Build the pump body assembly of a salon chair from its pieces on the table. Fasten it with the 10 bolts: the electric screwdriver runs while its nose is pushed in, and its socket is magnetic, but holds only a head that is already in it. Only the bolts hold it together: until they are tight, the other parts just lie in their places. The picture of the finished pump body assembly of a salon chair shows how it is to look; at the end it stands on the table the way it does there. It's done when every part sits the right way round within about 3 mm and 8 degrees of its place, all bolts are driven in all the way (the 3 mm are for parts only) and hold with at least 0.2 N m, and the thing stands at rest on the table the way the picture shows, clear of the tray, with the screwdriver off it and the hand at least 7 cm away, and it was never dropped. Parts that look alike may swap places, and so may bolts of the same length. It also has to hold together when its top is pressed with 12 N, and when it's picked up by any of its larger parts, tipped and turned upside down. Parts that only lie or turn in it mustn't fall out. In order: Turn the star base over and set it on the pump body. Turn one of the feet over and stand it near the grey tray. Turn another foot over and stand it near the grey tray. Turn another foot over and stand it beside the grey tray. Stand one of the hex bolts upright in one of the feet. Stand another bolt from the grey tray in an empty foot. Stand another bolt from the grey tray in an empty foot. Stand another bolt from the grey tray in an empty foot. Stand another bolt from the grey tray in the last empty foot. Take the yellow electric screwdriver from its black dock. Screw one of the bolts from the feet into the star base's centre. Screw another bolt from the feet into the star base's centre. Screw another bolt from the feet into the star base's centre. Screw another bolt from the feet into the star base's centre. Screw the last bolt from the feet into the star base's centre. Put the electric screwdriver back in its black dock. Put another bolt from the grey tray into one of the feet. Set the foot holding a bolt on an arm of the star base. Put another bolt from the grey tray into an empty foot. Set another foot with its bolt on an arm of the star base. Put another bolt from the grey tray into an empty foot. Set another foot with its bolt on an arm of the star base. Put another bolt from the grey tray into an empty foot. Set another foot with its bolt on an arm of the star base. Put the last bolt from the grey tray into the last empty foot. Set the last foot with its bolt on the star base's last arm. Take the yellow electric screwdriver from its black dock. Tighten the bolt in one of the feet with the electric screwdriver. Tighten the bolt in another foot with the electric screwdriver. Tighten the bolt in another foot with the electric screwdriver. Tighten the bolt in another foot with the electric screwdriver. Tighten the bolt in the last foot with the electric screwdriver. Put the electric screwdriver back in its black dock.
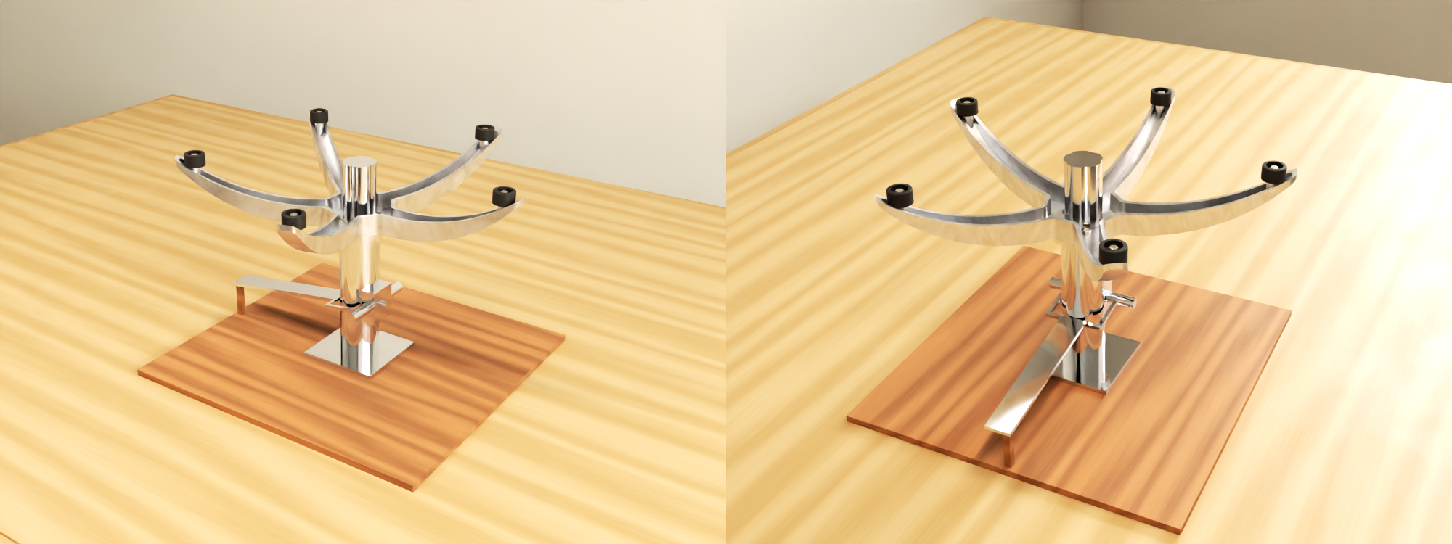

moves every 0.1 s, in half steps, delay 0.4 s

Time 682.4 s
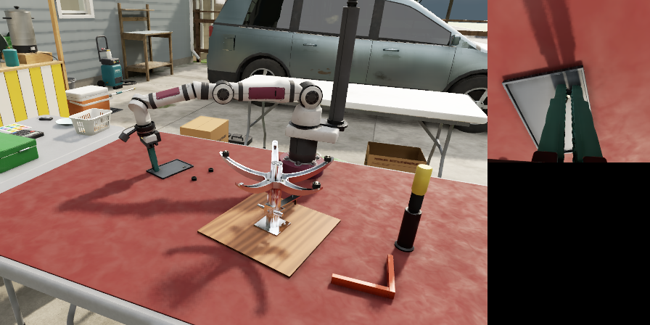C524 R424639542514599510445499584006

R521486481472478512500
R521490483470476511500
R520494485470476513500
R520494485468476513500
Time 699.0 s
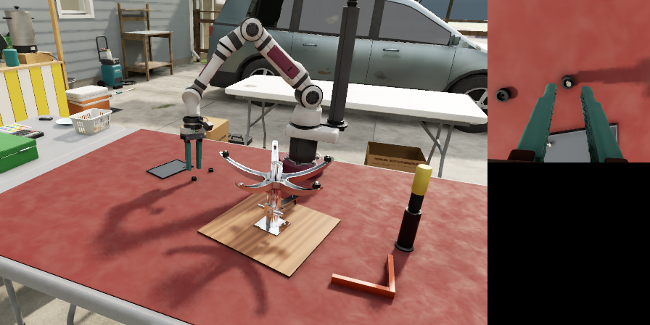C524 R460631528500599485423490437029

R500514500518496511500
R500516500
R500510500502500500500
hold
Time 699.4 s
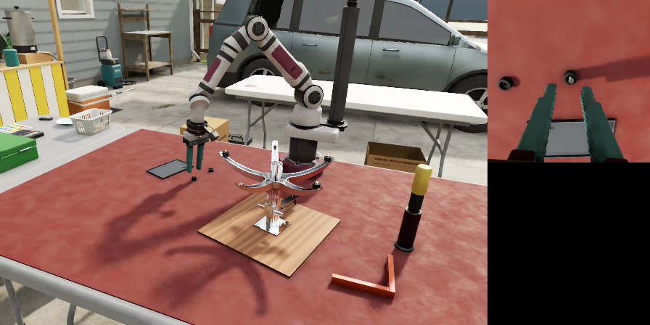C524 R460632528489599508428497431029

hold
hold
hold
hold
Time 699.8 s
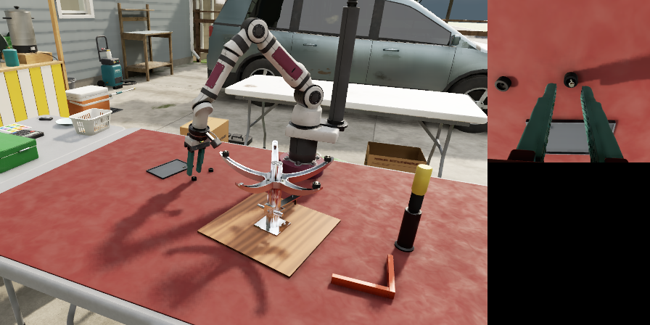C524 R460634528484598516429500429029

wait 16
R498504500
R499510496
R499516496
R499520498
R500520500
R500516500
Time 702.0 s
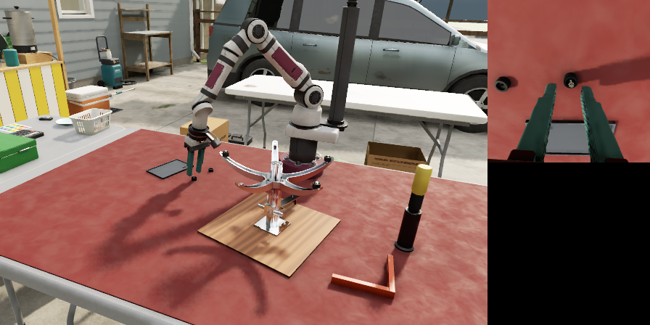C524 R460634528484598516429500429029

R500508500
R500504500500500500481
hold
R500500500
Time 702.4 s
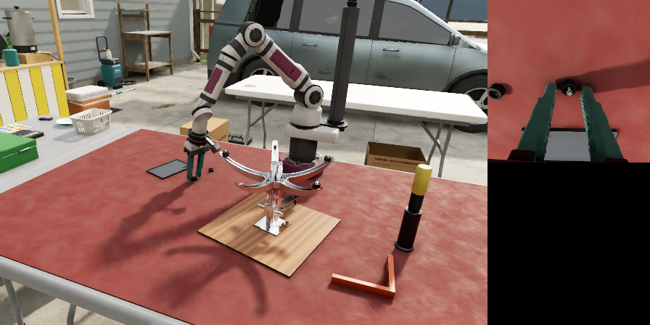C524 R460639528485598516429500429029

hold
hold
hold
hold
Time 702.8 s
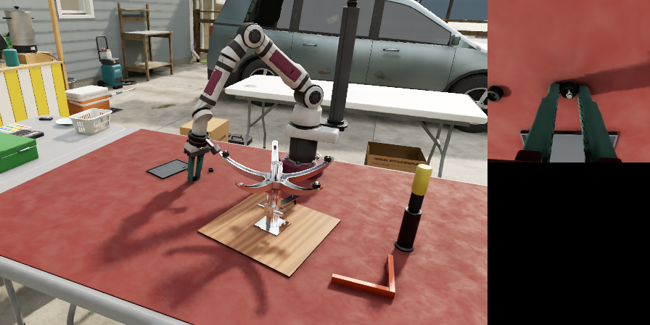C524 R459639528485598516429500429022

hold
hold
hold
hold
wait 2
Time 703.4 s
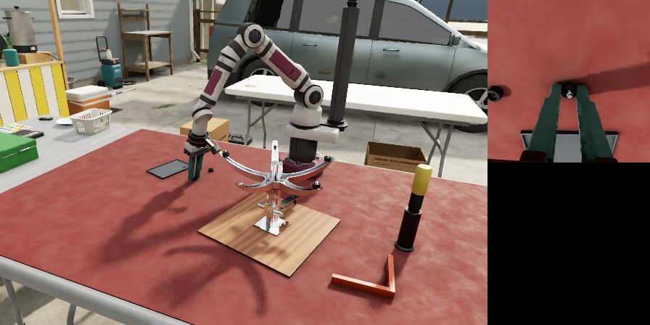C524 R459639528485598516429500429018

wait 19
R500498500
R500490500
R500478498
R500464485500498500500
R501454471500496500500
R501450447500490500500
R502450426500480500500
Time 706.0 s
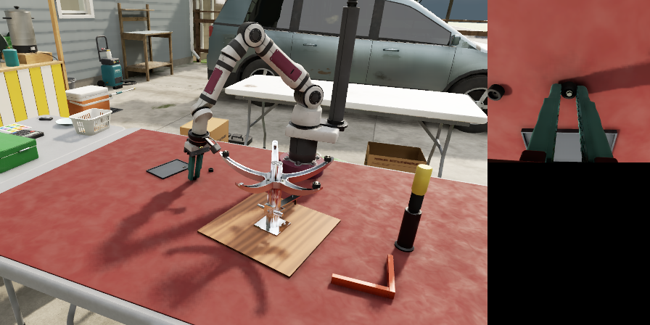C524 R460638528484598516429500429018

R505454417500470500500
R507456417498464500500
R508460419498460500500
R510462420498460500500
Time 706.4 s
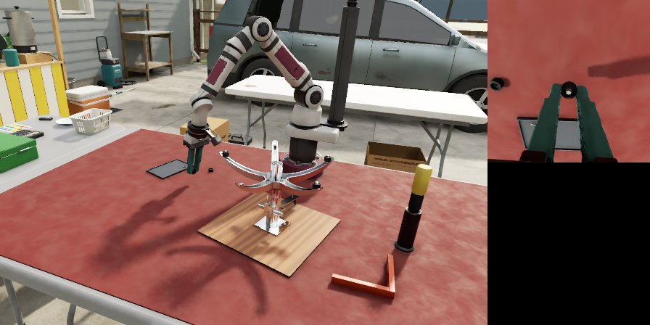C524 R460628520483597515433500426018

R514464421500458500500
R517464424500458500500
R519464424499458498500
R521464425499460498500
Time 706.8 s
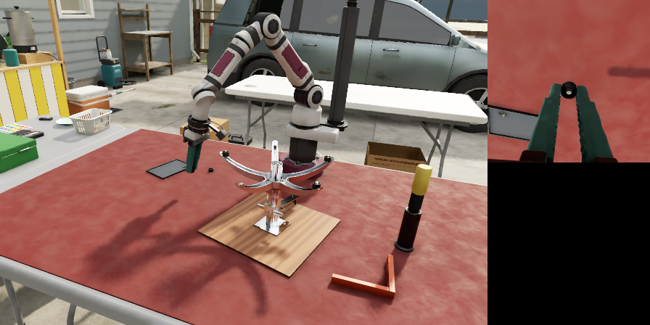C524 R461621505480597511451500413018

R523464425498460500500
R525464426498458500500
R526464428498458500500
R528464429498460500500
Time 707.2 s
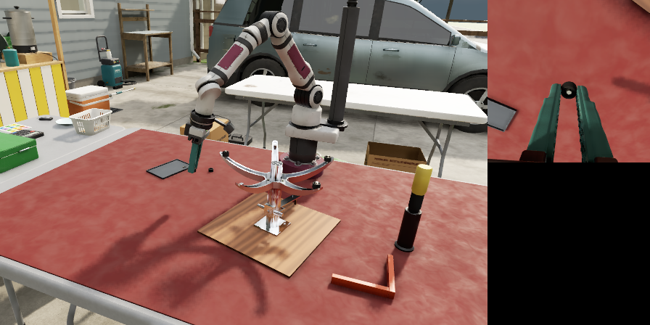C524 R464612487478598504482500402018

R530464429500460500500
R532464430500460500500
R536464431498458500500
R538464433498458500500
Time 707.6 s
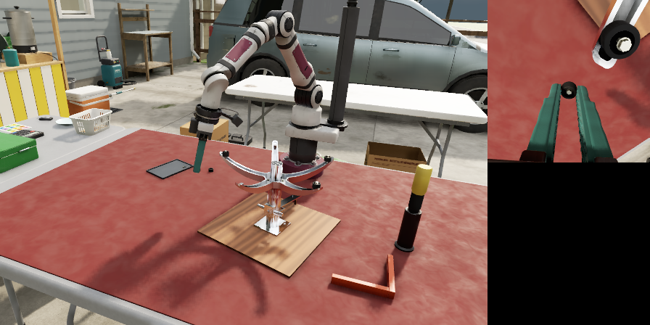C524 R468605474478598499508500400018

R539464434498460500500
R541464434498460500500
R543466435499460498500
R546464433500460500500
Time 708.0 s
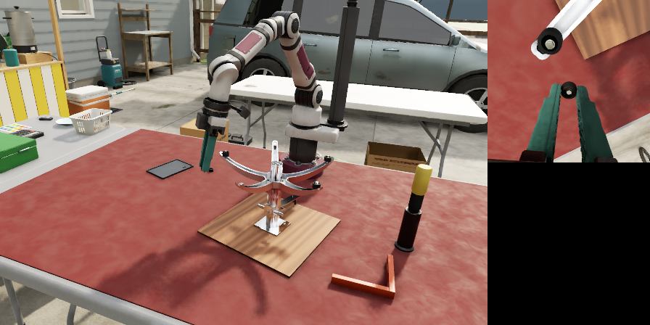C524 R476597457479597491540500408018

R550464432500464500500
R552466433498470500500
R548472442498480500500
R537482454498490500500
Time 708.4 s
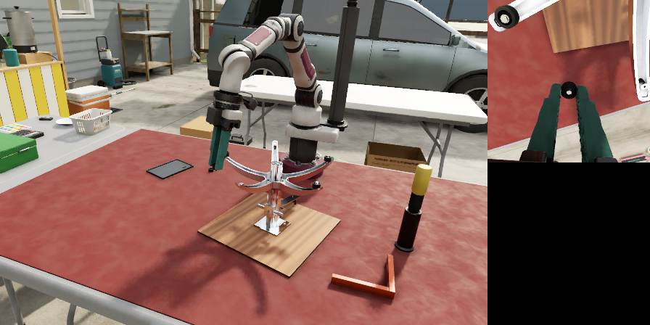C524 R483590445483598487561500421018

R527496468
R518508478
R509518488
R503520495
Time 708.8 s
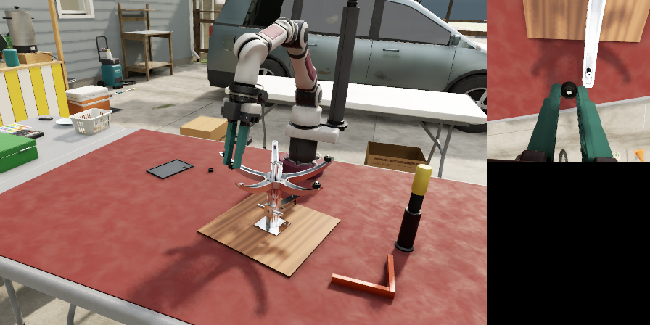C524 R494583431486598483577500436018

R500514498500498500500
hold
hold
hold
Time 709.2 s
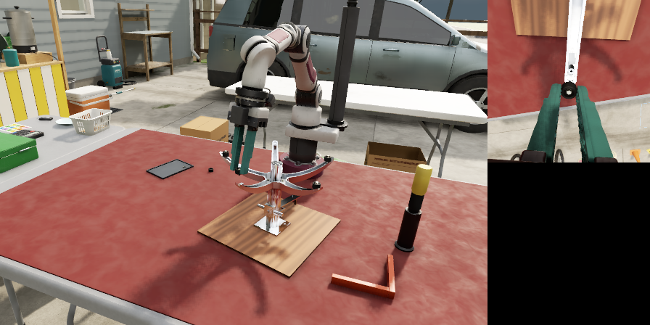C524 R498585427486598483577500437018

hold
hold
hold
hold
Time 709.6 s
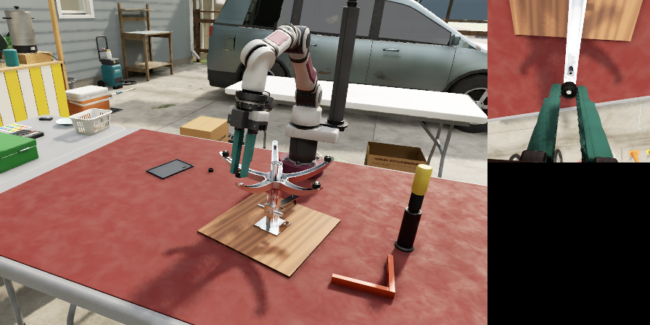C524 R498586427486598483578500437018

hold
hold
hold
hold
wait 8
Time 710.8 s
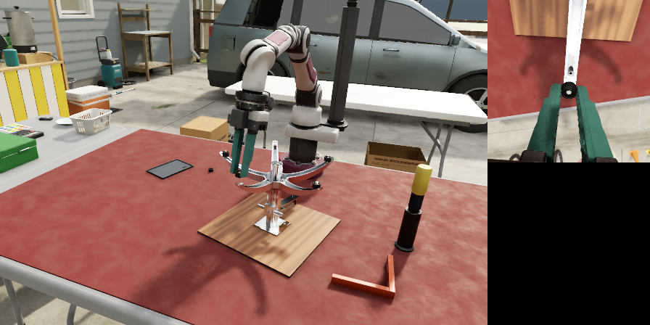C524 R498586427486598483578500437018

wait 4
R503504503
R507508506
R507512506
R505514503
R502514500
R500510500
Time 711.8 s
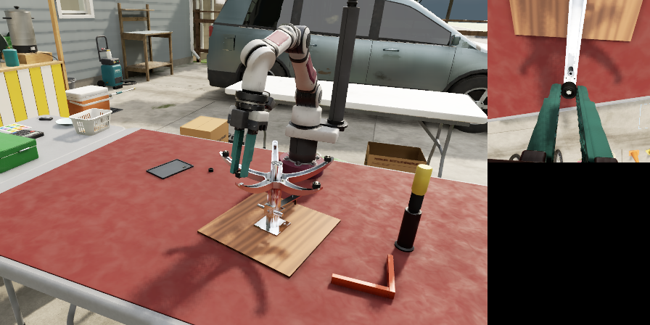C524 R498586427486598483578500437018

R500508500
R500506500
R500506500
R501506502
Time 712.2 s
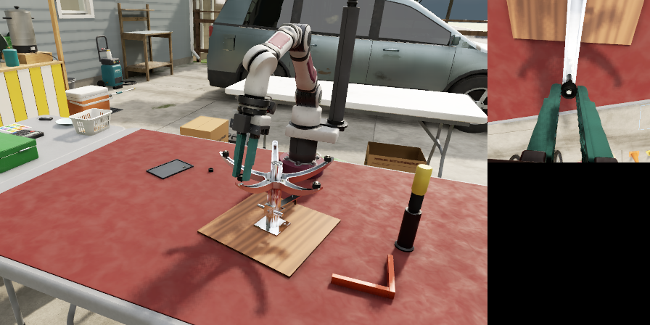C524 R499589427486598483578500437018

hold
R503502503
hold
hold
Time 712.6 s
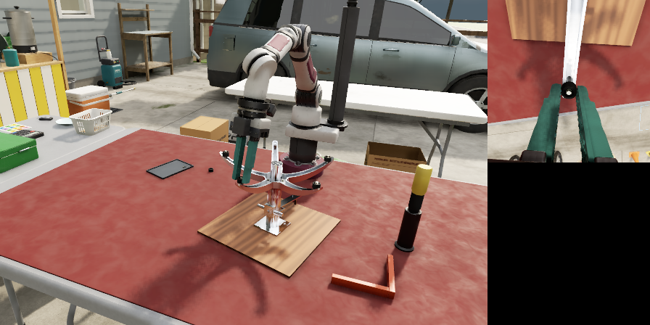C524 R499590427486598483578500437018

R498500500
R497500497
hold
R499500498
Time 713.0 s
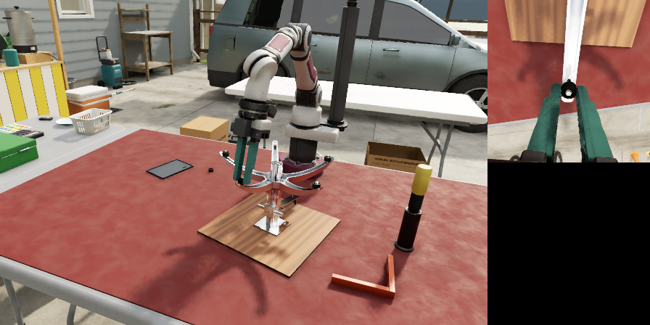C524 R499591428486598483578500437018

hold
R500502500
hold
R500504500
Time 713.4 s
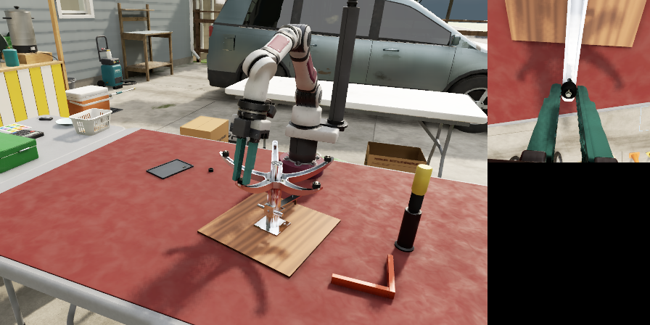C524 R499591428487598483578500437018

hold
hold
hold
hold
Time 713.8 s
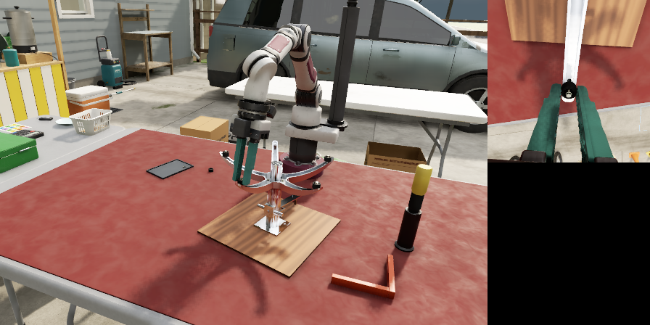C524 R499591428486598483578500437018

hold
hold
hold
hold
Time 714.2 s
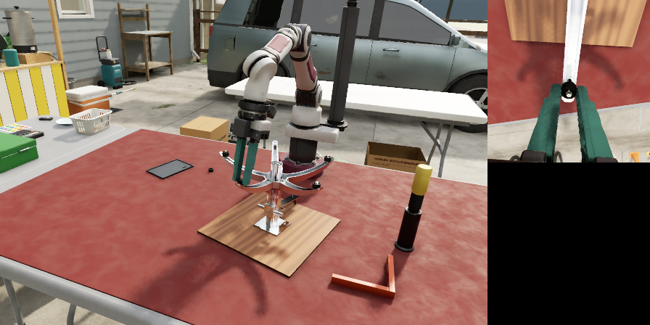C524 R499591428486598483578500437018

hold
hold
hold
hold
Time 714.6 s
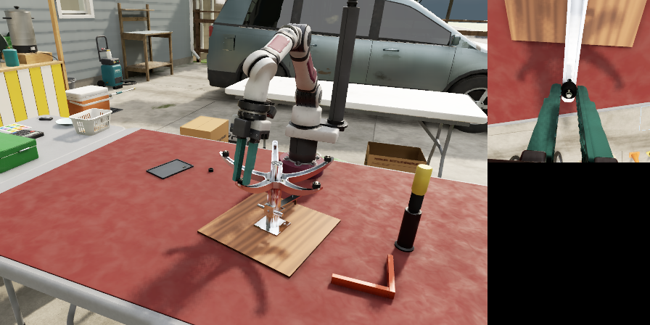C524 R499591428486598483578500437018

hold
hold
hold
R500500500
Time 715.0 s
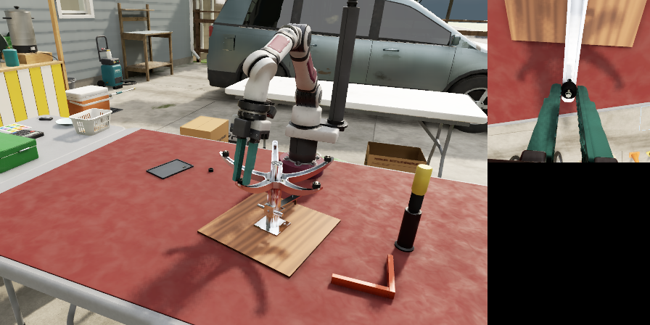C524 R499591428486598483578500437018

R500498500
R500496498
R499496498
hold
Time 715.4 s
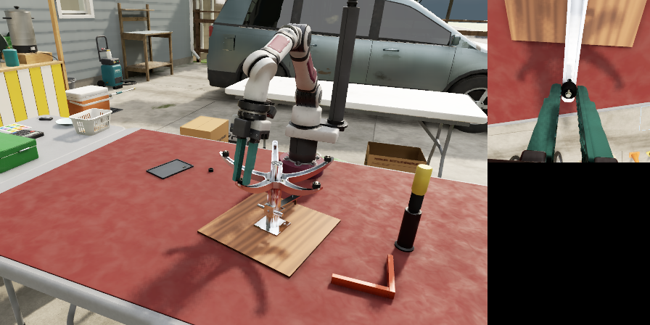C524 R499591428486598483578500437018

hold
R500502500
R501504502
R501504502
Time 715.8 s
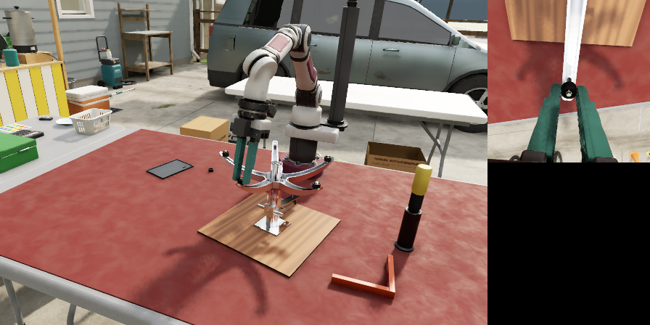C524 R499591428486598483578500437018

hold
R500502500
hold
hold
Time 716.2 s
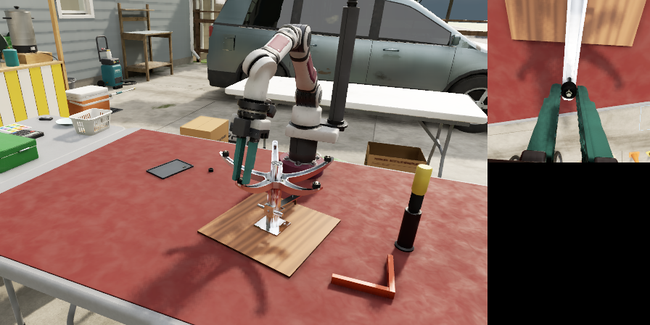C524 R499591428486598483578500437018

hold
hold
hold
hold
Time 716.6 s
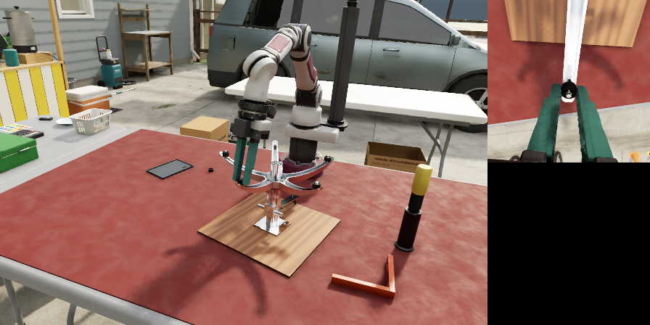C524 R499591428486598483578500437018

hold
hold
hold
hold
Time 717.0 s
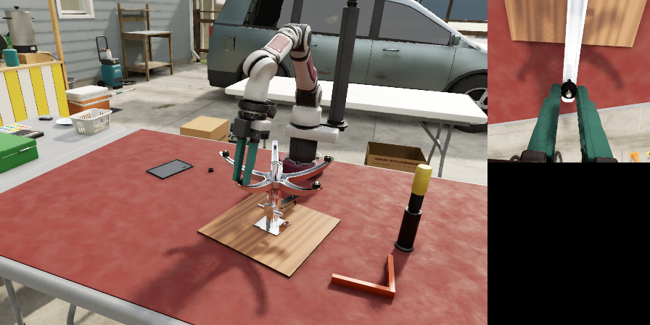C524 R499591428486598483578500437018

hold
hold
hold
R500500500
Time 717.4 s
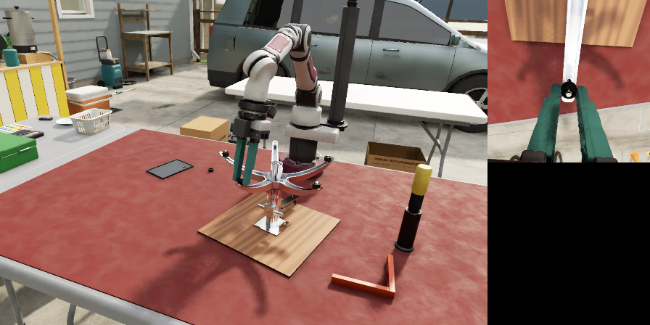C524 R499591428486598483578500437018

R500498500
R500496498
R499496498
hold
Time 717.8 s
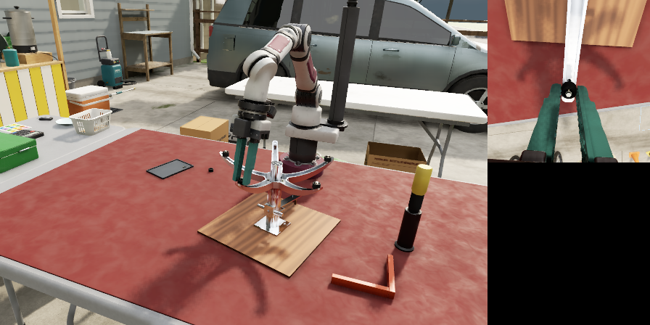C524 R499591428486598483578500437018

hold
R500502500
hold
R501502502
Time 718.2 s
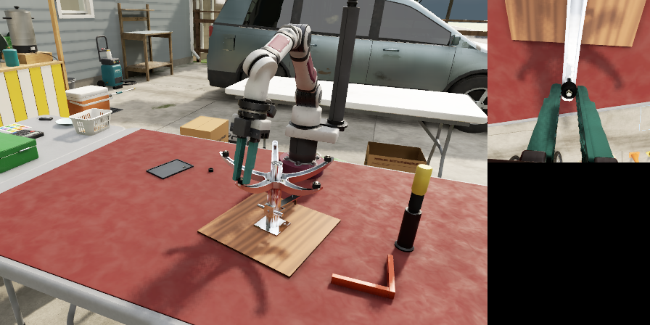C524 R499591428486598483578500437018

R501504502
hold
hold
hold
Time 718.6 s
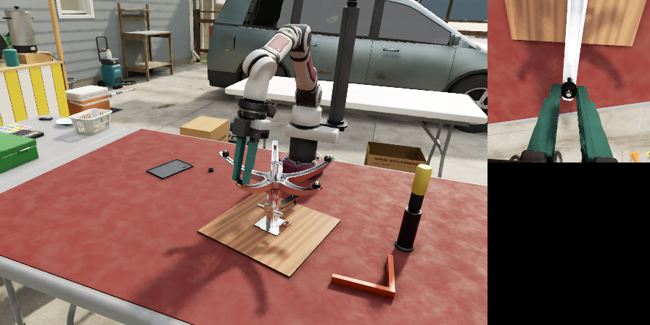C524 R499591428486598483578500437018

hold
hold
hold
hold
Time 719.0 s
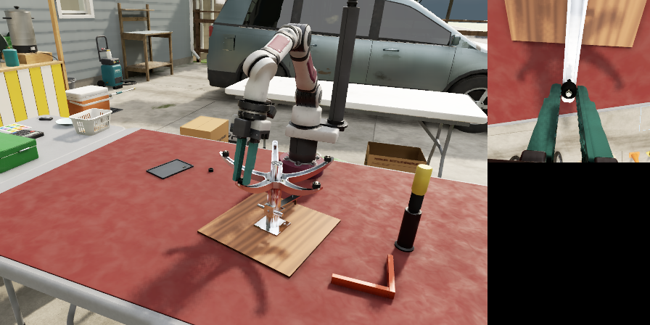C524 R499591428486598483578500437018

hold
hold
hold
hold
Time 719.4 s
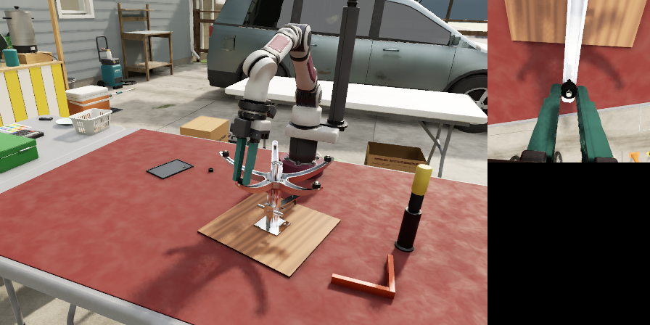C524 R499591428486598483578500437018

hold
hold
hold
hold
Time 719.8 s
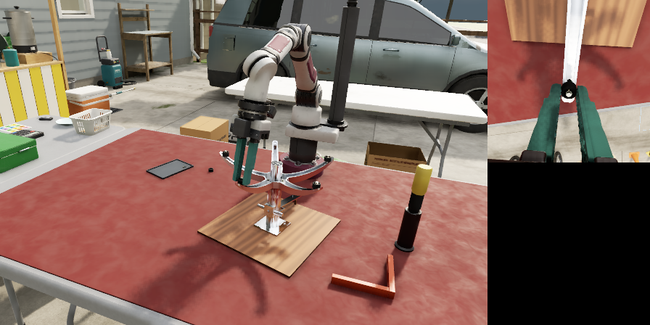C524 R499591428486598483578500437018

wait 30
R500500500500500500514
R500500500500500500507
hold
hold
hold
R500494500
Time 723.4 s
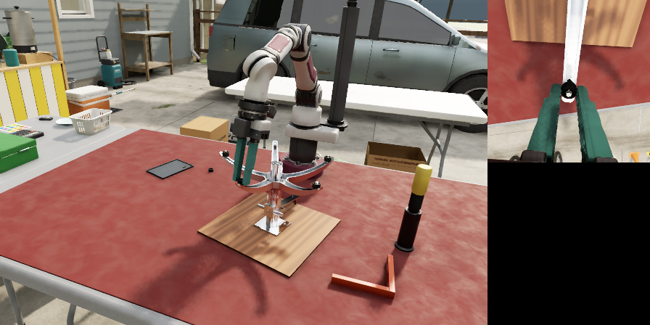C524 R499591428486598483578500437018

R500488498
R500482498
R497480503
R489480510
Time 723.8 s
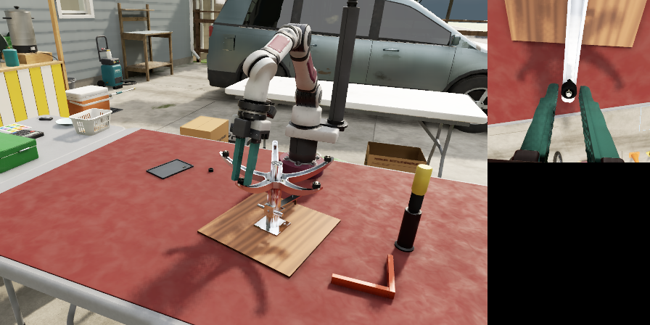C524 R499591428486598483578500437025

R480486522500504500500
R467496533500508498500
R453506546499516498475
R444516558499528496500
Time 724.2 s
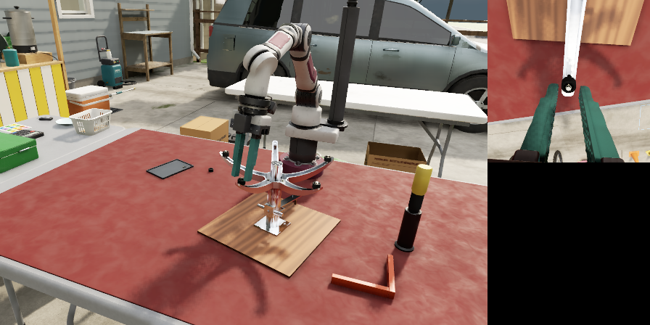C524 R499589428486598483578500437025

R439522569500542494500
R438528573500558492500
R436530575500572492500
R437534577498578491500
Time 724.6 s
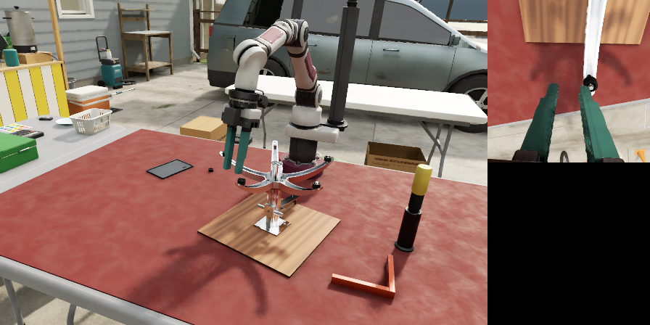C524 R494587433487598483576499435025

R441536580498582491500
R444534583498582491500
R445532585498582491500
R448530590498582493500
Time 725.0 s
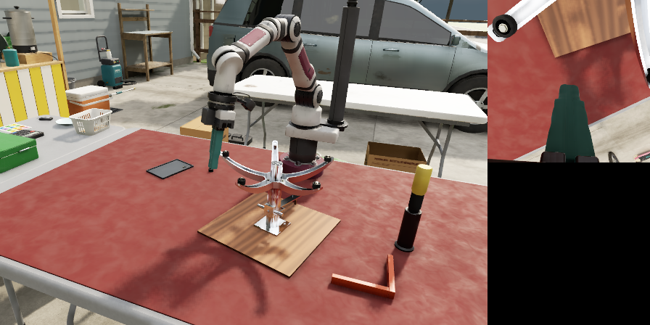C524 R480592449486598487543494410000

R454532592498584493500
R458534593498582493500
R460536593498582493500
R462536594500582494500
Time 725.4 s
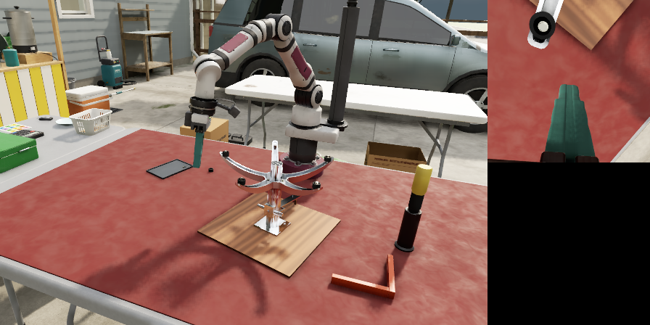C524 R469599467487599493486491401000

R468534595500582494500
R472532596500582494500
R475530599499582496500
R479532598499582496500
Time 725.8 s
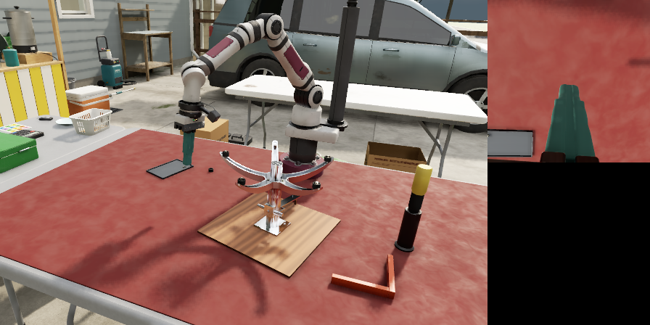C524 R461606483489599496439491421000

R481532598499582496500
R485532599499582496500
R489532600501578496500
R494534597501570496500
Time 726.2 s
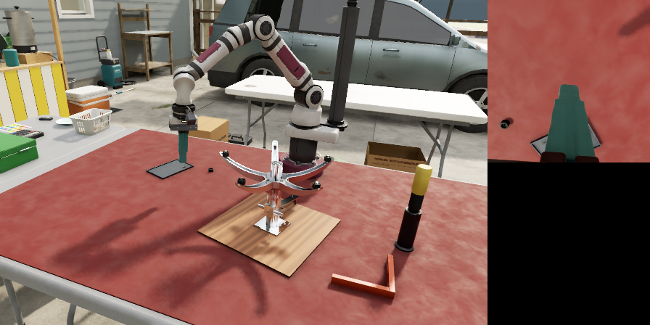C524 R455613505494600500403494476000

R495534592501558496500
R497532586500542498500
R500532574502526499500
R502532558502514500500
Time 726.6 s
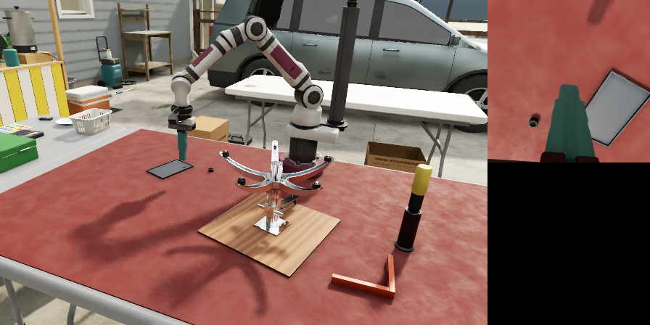C524 R452620525498600501406498533000

R503532538
R501528519
R499520506
hold
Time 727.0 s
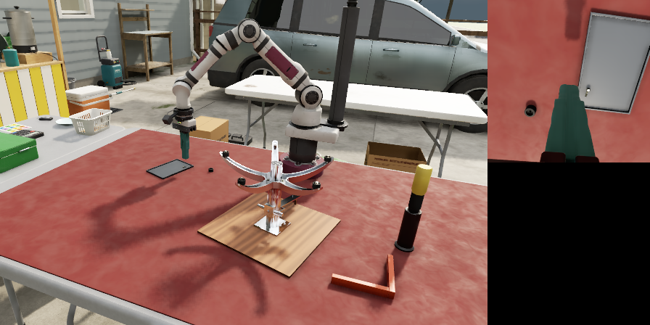C524 R452627542501600501421500562000

hold
R500500500
hold
hold
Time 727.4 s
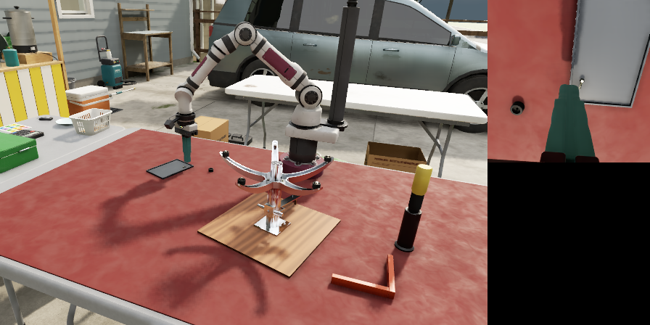C524 R452632547501600501423500564000

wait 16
R500502500
R498508500
R499516498500500498500
R499520498
R498522500
R500518500
